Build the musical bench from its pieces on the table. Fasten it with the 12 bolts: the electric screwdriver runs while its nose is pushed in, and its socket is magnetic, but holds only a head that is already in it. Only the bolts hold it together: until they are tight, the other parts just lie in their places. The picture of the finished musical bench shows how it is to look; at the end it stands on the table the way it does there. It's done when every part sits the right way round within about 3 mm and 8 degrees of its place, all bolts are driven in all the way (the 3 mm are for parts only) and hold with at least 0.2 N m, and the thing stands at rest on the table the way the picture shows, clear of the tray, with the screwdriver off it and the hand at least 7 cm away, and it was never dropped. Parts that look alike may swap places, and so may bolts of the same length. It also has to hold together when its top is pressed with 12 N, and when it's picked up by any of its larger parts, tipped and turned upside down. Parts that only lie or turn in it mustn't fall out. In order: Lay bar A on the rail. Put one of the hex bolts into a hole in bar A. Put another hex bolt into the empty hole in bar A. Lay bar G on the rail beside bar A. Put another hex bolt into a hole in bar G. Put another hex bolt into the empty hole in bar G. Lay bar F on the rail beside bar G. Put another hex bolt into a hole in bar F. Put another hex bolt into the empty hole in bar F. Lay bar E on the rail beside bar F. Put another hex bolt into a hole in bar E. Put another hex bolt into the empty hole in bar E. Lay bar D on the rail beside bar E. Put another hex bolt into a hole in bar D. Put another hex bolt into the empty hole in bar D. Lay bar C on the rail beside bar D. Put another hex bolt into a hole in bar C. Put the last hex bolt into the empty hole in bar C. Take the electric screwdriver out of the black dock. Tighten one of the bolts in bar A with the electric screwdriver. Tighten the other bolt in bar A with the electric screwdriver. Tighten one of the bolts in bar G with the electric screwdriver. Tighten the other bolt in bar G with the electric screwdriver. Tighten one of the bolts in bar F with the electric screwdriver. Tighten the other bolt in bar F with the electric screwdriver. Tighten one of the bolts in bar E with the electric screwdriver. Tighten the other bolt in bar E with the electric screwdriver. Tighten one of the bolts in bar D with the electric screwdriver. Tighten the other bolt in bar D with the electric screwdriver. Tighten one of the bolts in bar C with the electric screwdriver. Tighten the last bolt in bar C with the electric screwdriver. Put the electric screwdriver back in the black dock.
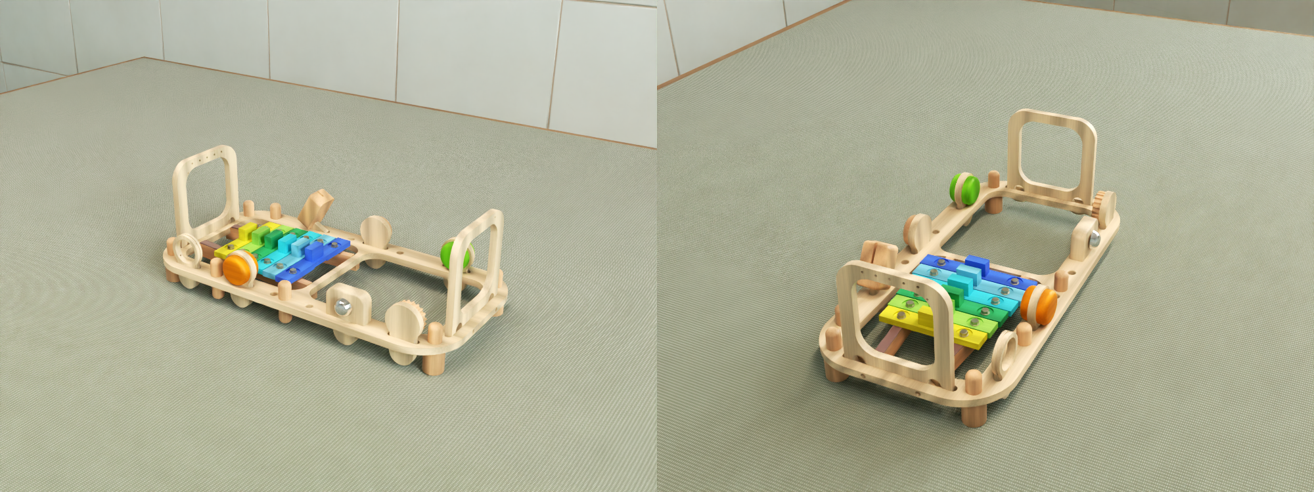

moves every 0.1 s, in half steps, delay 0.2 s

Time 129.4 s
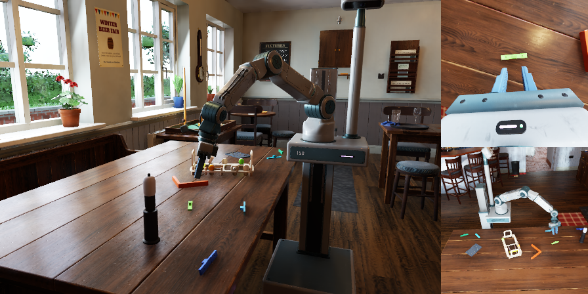C510 R480579538473596499494499600028e549478595

hold
hold
hold
hold
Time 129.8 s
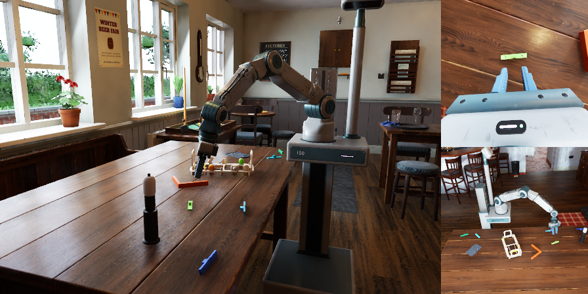C510 R481579538473596499494499600028e549478595

hold
hold
hold
hold
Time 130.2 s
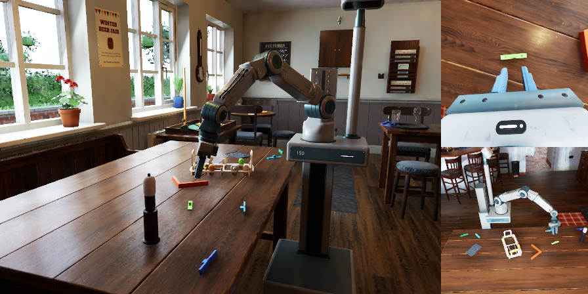C510 R480579538473596499494499600028e549478595

R500504500
R501510498499500502500
R501522498500500504500
R504536500499500508500
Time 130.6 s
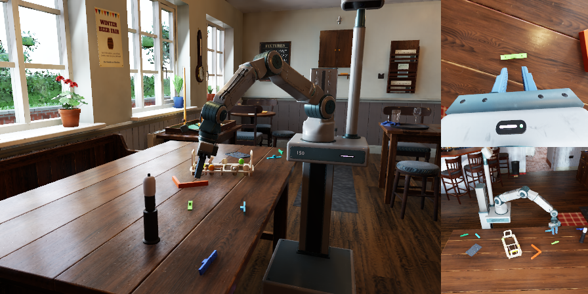C510 R480579538473596499494499600028e549478595

R506544500498498510500
R504542501499498508500
R500532500500500506500
R498520499500500504500
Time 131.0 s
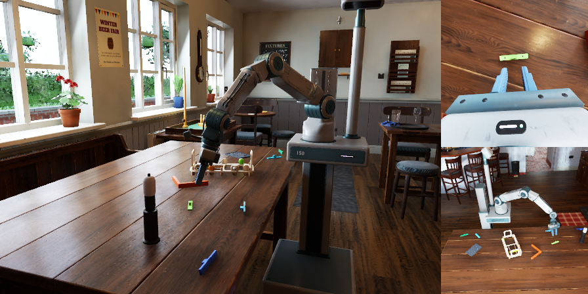C510 R481586538468595498494500600028e550479592

R498510499
hold
hold
R500500500
